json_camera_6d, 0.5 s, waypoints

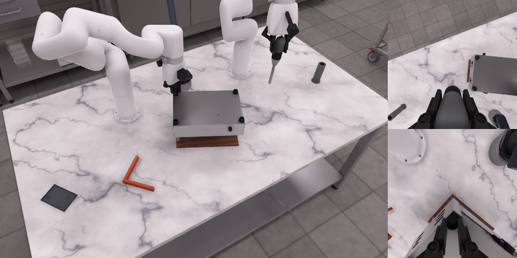R -79 -177 1296, 0 66 75, 73 -51 45, 19. L 312 -304 1100, 5 85 53, -99 11 -9, 36. Camera 1049, 0 -66 -75
{"right": {"position": [-0.079, -0.177, 1.296], "rotation": [-0.684, -0.550, 0.480, 0.730, -0.511, 0.454], "gripper": 0.019}, "left": {"position": [0.312, -0.304, 1.100], "rotation": [0.138, 0.519, -0.844, -0.989, 0.113, -0.092], "gripper": 0.036}}

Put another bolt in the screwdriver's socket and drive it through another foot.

{"right": {"position": [-0.079, -0.177, 1.296], "rotation": [-0.689, -0.546, 0.477, 0.725, -0.516, 0.457], "gripper": 0.033}, "left": {"position": [0.312, -0.304, 1.099], "rotation": [0.137, 0.519, -0.844, -0.989, 0.113, -0.092], "gripper": 0.026}}
